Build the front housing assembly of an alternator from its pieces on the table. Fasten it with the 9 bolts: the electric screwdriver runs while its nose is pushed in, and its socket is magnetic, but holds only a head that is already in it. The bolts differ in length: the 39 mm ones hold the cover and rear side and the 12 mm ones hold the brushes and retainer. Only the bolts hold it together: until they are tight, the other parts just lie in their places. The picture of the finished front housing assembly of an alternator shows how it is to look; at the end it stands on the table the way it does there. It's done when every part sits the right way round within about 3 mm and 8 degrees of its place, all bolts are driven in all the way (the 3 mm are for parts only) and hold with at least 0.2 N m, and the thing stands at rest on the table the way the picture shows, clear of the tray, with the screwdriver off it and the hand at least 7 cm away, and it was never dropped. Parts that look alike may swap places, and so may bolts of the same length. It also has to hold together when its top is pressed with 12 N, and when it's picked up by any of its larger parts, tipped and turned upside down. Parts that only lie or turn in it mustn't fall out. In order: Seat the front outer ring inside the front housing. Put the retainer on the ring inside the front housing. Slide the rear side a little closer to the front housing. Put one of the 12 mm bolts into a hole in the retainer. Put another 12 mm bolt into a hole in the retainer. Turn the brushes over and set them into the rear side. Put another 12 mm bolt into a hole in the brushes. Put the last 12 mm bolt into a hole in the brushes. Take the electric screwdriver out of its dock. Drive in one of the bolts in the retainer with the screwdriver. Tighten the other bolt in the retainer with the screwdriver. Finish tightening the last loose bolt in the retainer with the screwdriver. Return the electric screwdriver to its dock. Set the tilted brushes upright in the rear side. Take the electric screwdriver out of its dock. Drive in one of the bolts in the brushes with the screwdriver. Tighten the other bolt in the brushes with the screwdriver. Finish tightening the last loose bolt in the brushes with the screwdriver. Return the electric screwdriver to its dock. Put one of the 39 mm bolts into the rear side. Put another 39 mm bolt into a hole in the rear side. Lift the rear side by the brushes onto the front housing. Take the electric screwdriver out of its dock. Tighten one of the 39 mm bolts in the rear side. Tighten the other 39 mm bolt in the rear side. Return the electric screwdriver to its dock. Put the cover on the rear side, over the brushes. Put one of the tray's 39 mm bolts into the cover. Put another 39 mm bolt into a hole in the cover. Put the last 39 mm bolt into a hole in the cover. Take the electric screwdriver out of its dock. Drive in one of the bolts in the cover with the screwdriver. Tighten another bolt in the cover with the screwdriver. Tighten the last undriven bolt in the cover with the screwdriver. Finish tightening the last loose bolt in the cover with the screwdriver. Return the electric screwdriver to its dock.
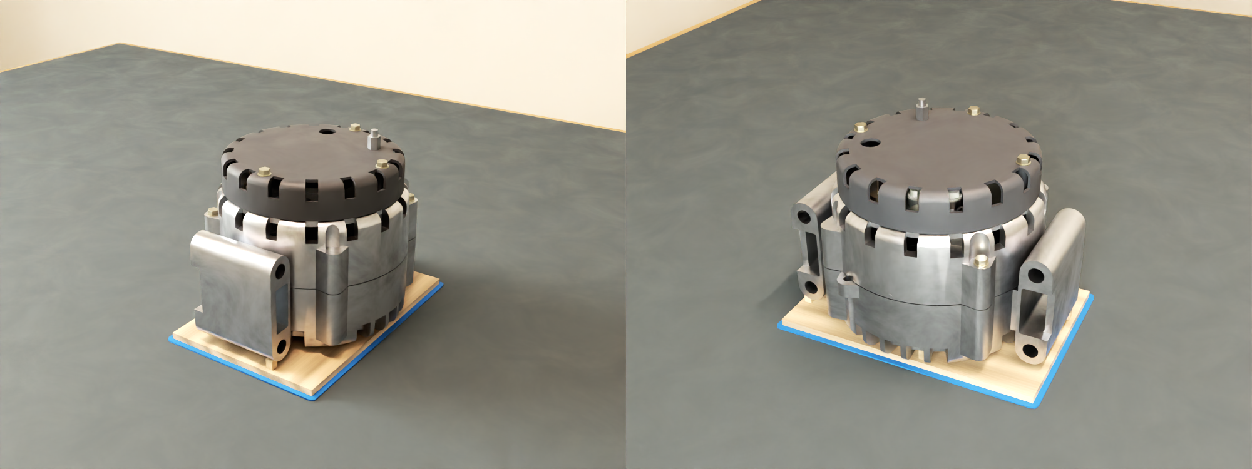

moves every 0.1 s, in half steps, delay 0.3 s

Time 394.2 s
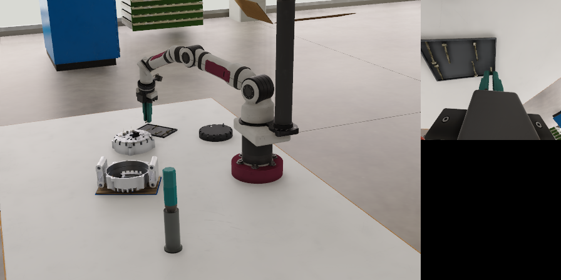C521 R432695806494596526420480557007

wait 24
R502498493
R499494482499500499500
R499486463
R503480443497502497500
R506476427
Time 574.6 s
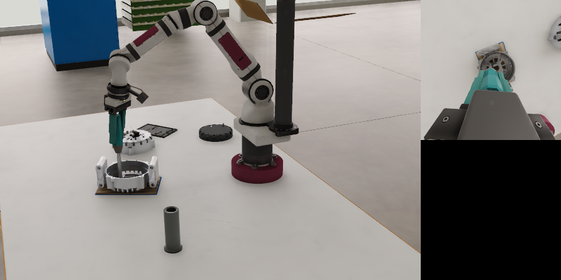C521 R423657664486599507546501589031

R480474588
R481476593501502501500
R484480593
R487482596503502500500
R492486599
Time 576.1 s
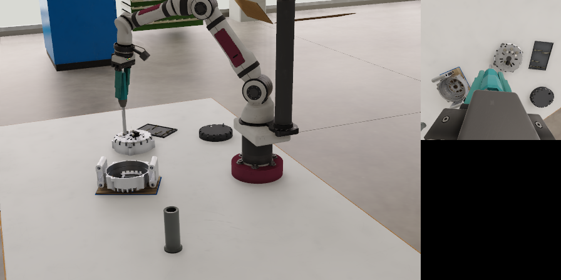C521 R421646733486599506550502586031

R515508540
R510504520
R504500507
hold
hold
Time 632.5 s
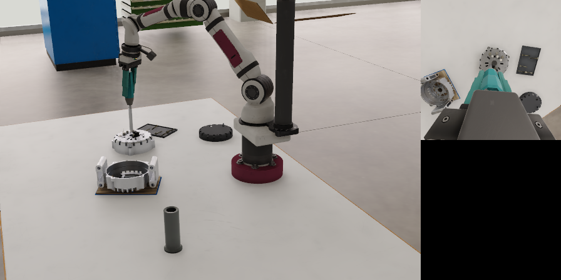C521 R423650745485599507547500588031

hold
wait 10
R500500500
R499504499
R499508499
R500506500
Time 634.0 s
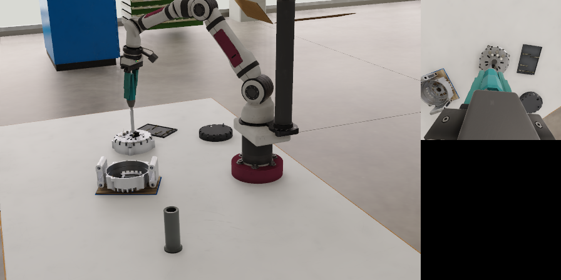C521 R424651745486599507547500588031

R503502500
R503502500
R501504501
R500504500
R499504499
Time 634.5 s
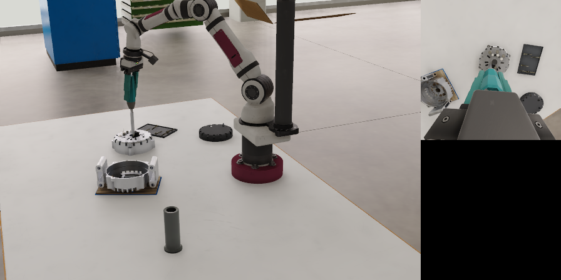C521 R424653745486599507547500588031

R499506499
R500508500
R500508500
R499508499
R499508499
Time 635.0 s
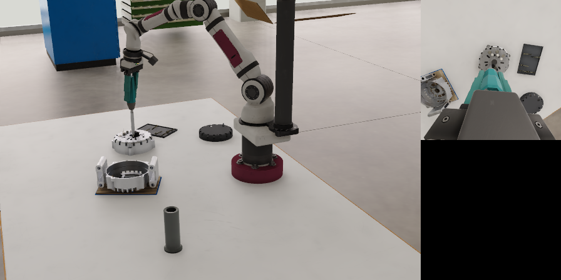C521 R424654745486599508547500588031

hold
hold
hold
hold
hold
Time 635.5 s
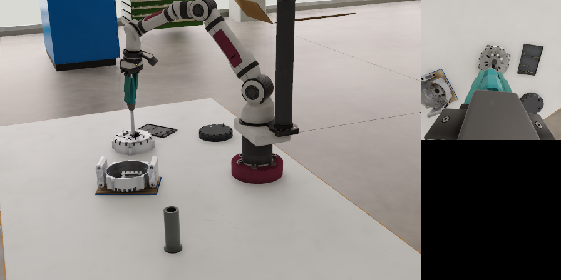C521 R424654745486599508547500588031

hold
hold
hold
hold
hold
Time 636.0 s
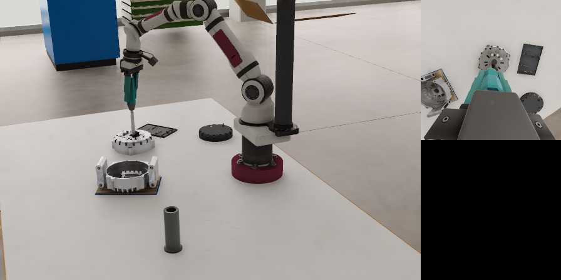C521 R424654745486599508547499588031

hold
hold
hold
hold
hold
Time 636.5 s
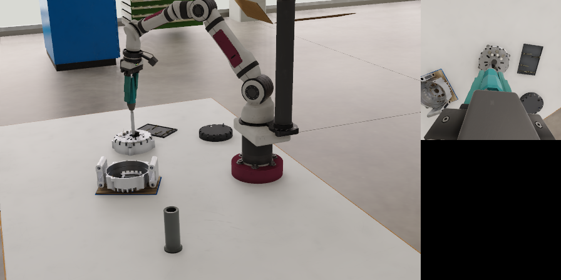C521 R424654745486599508547499588031

hold
hold
hold
hold
hold
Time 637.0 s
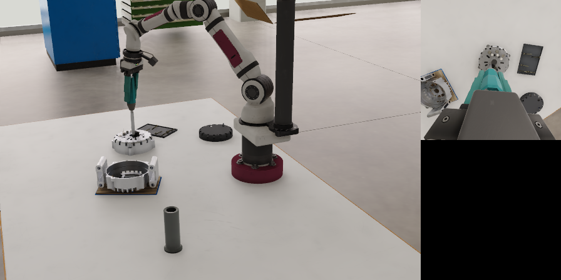C521 R424654745486599508547499588031

hold
hold
hold
hold
hold
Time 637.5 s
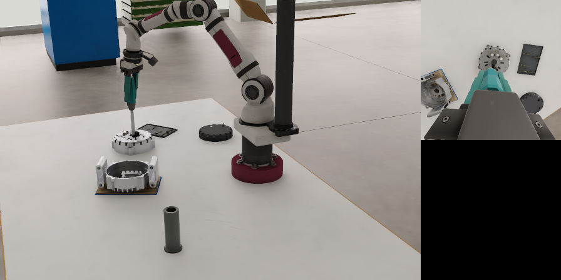C521 R424654745486599508547499588031

hold
hold
hold
hold
hold
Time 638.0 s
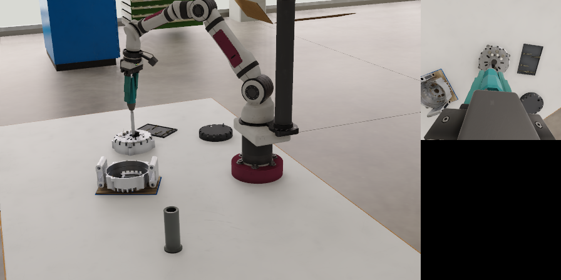C521 R424654745486599508547499588031

hold
hold
hold
hold
hold
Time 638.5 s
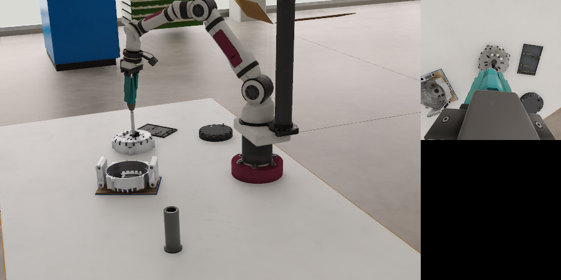C521 R424654745486599508547499588031

hold
hold
hold
hold
hold
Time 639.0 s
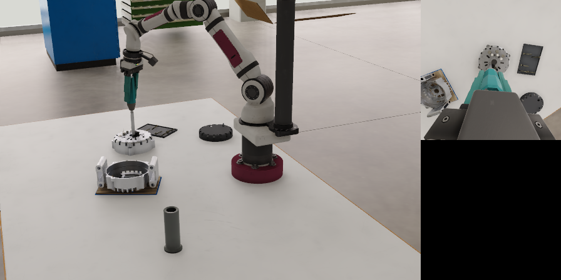C521 R424654745486599508547499588031

hold
hold
hold
hold
hold
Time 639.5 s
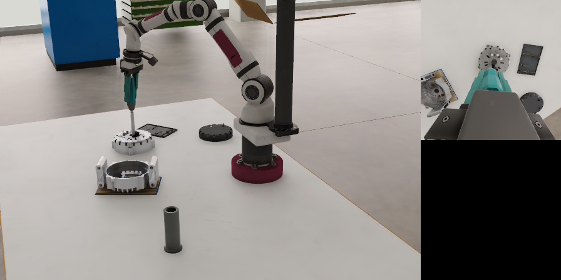C521 R424654745486599508547499588031

hold
hold
hold
hold
hold
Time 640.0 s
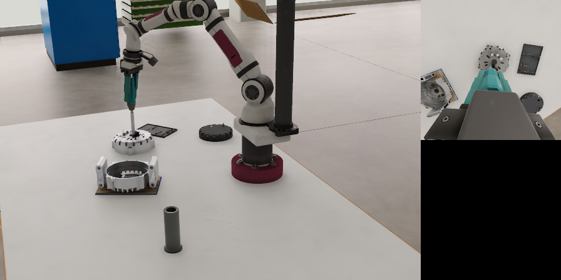C521 R424654745486599508547499588031

hold
hold
hold
hold
hold
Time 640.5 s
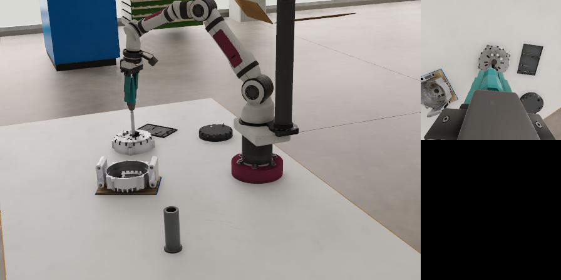C521 R424654745486599508547499588031

hold
hold
hold
hold
hold
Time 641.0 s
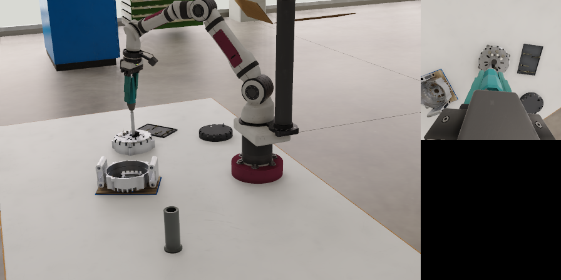C521 R424654745486599508547499588031

hold
hold
R497506497
hold
R497506497
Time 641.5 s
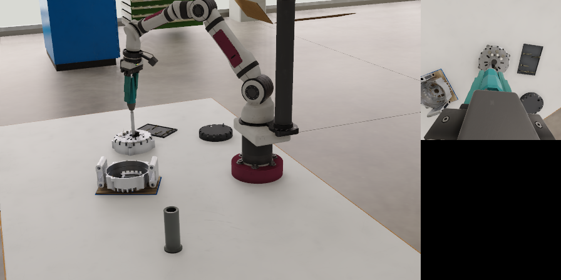C521 R424654745486599508547499588031

R497506497
R496506496
hold
hold
hold
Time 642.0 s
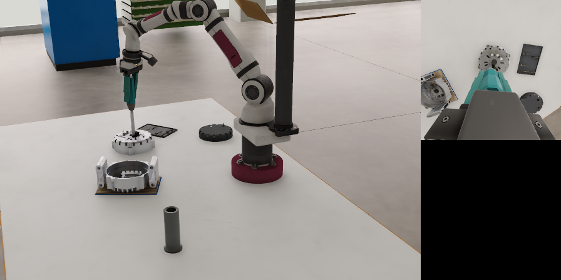C521 R424654745487599509547498588031

hold
hold
hold
hold
hold
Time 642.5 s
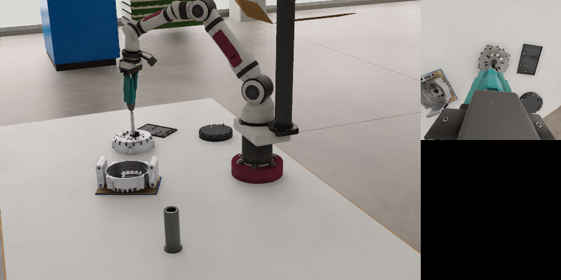C521 R424654745487599509547498588031

hold
hold
hold
hold
hold
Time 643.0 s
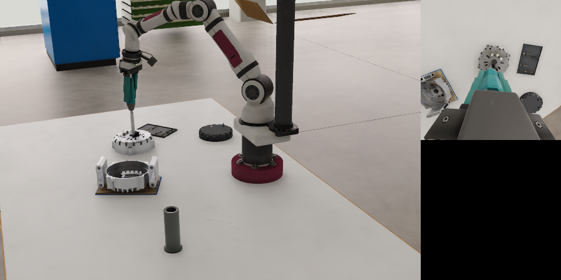C521 R424654745487599509547498588031

hold
hold
hold
hold
hold
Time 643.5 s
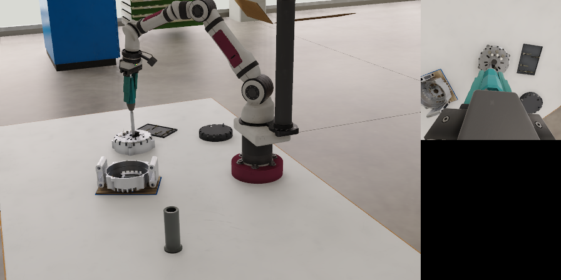C521 R424654745487599509547498588031

hold
hold
hold
hold
hold
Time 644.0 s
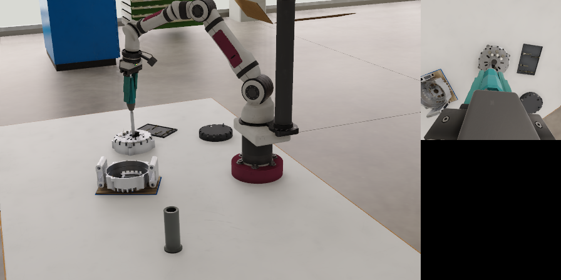C521 R424654745487599509547498588031

hold
hold
hold
hold
hold
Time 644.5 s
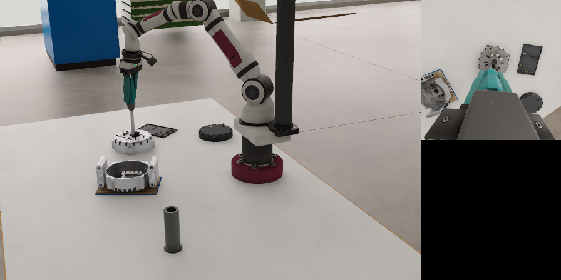C521 R424654745487599509547498588031

hold
hold
hold
hold
hold
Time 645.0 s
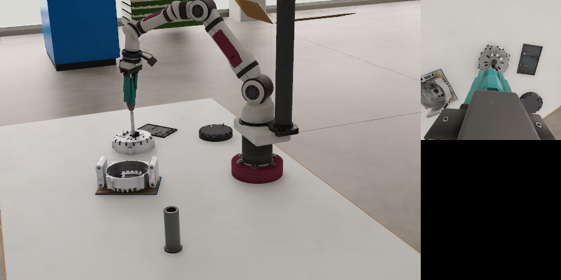C521 R424654745487599509547498588031

hold
hold
hold
hold
hold
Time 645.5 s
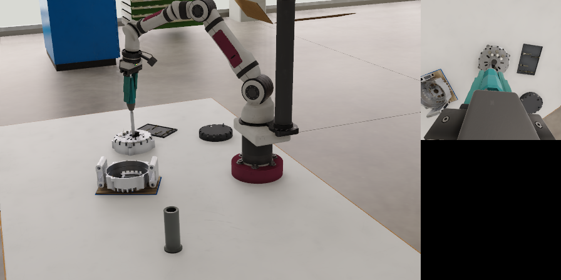C521 R424654745487599509547498588031

hold
hold
hold
hold
hold
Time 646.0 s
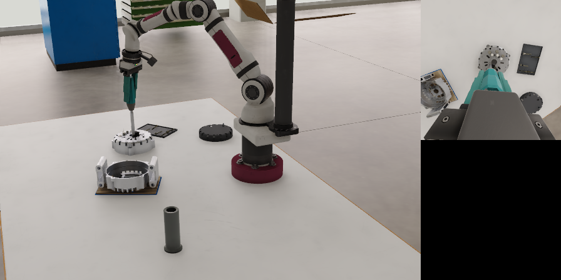C521 R424654745487599509547498588031

hold
hold
hold
hold
hold
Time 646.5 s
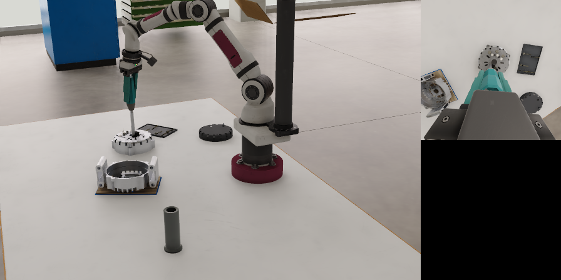C521 R424654745487599509547498588031

hold
hold
hold
hold
hold
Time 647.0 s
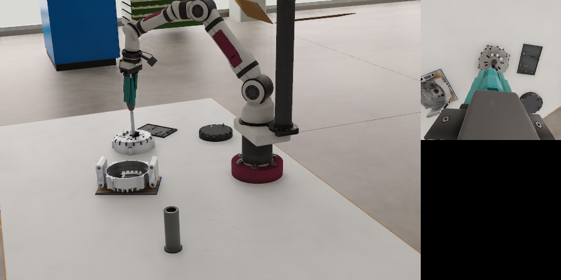C521 R424654745487599509547498588031

hold
hold
hold
hold
hold
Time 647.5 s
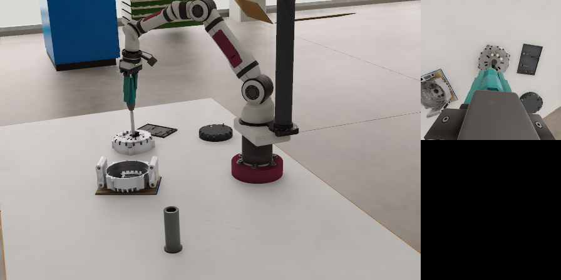C521 R424654745487599509547498588031

hold
hold
hold
hold
hold
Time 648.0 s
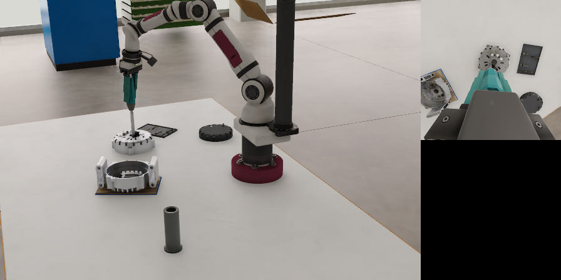C521 R424654745487599509547498588031

hold
hold
hold
hold
hold
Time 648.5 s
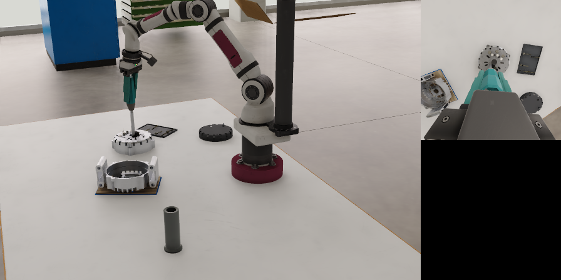C521 R424654745487599509547498588031

hold
hold
hold
hold
hold
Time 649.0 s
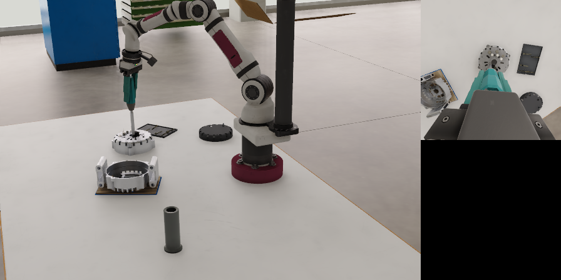C521 R424654745487599509547498588031

hold
hold
hold
hold
hold
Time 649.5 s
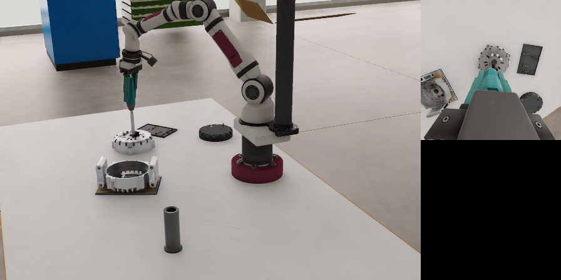C521 R424654745487599509547498588031

hold
hold
hold
hold
hold
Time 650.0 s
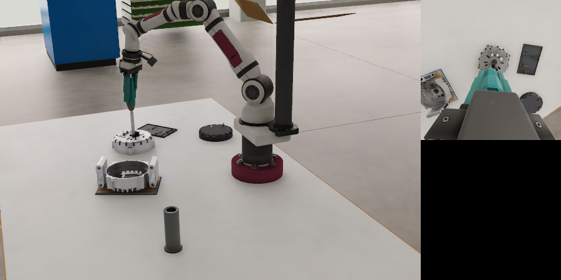C521 R424654745487599509547498588031

hold
hold
hold
hold
hold
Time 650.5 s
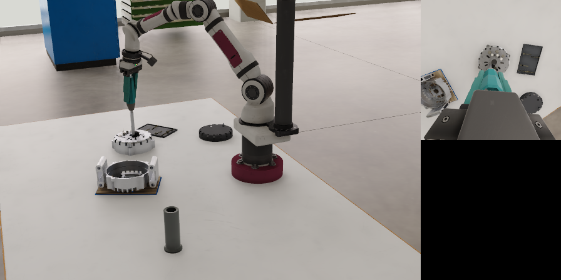C521 R424654745487599509547498588031

hold
hold
hold
hold
hold
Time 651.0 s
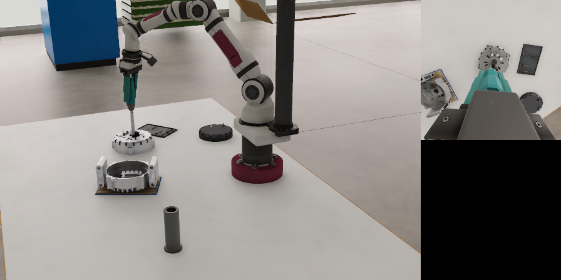C521 R424654745487599509547498588031

hold
hold
hold
hold
hold
hold
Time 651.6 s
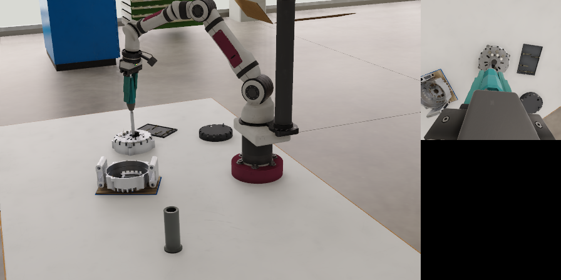C521 R424654745487599509547498588031

hold
hold
hold
hold
hold
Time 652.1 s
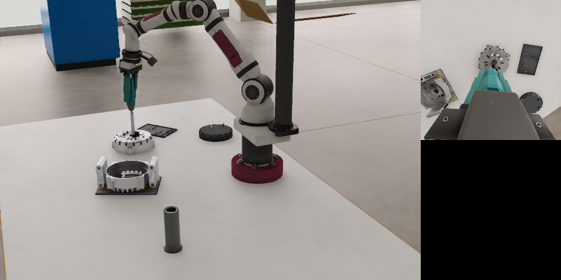C521 R424654745487599509547498588031

hold
R497504497
R497500497
R499498496
hold
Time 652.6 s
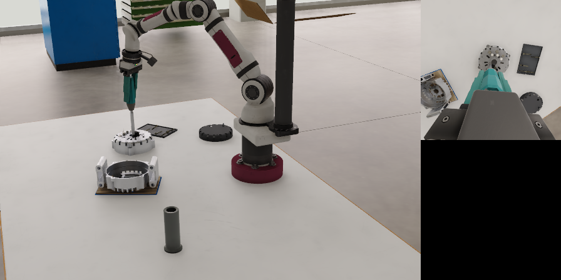C521 R424654745487599509547498588031

R499502499
hold
hold
hold
hold
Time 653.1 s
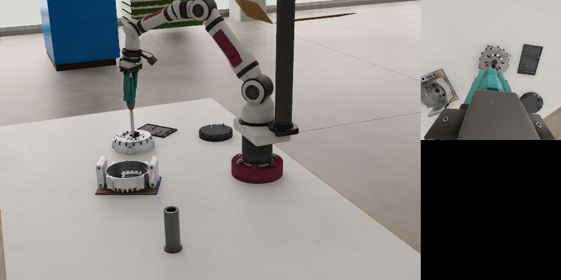C521 R424653744486599508547499588031

hold
hold
hold
hold
hold
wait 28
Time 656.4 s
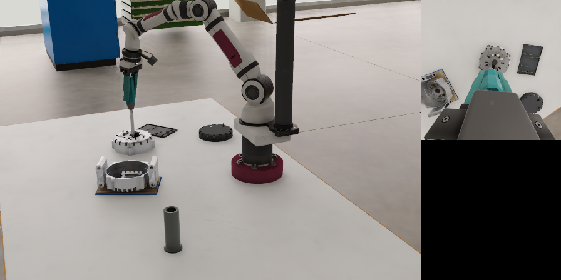C521 R424653744486599508547499588031

hold
hold
hold
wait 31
R499506499
hold
